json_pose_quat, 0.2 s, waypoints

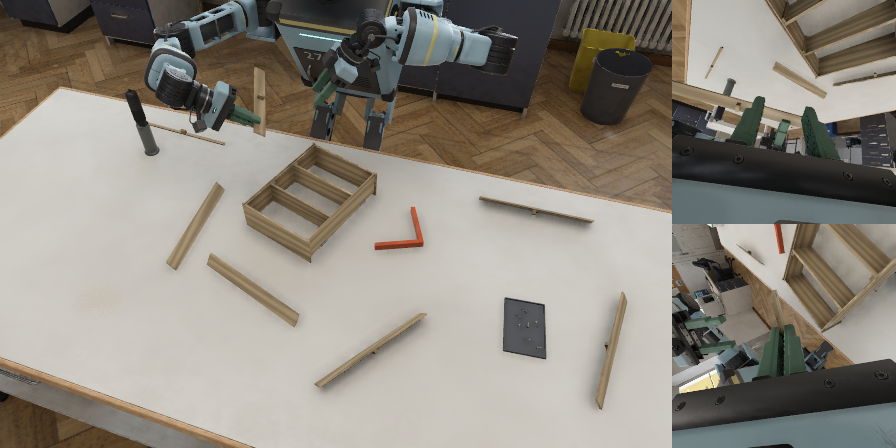R 565 -51 289, -35 77 -54, 26 -48 -84, 4. L 465 87 336, 26 -56 -79, 89 45 -3, 44. Base. Camera 1495 512 1107, -62 -23 -75, -33 94 -2
{"right": {"position": [0.565, -0.051, 0.289], "rotation": [0.469, -0.855, -0.202, 0.092], "gripper": 0.004}, "left": {"position": [0.465, 0.087, 0.336], "rotation": [0.268, 0.491, 0.809, -0.180], "gripper": 0.044}, "base": [0.000, 0.000, 0.000]}

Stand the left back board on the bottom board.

{"right": {"position": [0.560, -0.044, 0.291], "rotation": [0.483, -0.848, -0.188, 0.106], "gripper": 0.000}, "left": {"position": [0.464, 0.076, 0.337], "rotation": [0.285, 0.598, 0.736, -0.138], "gripper": 0.042}}
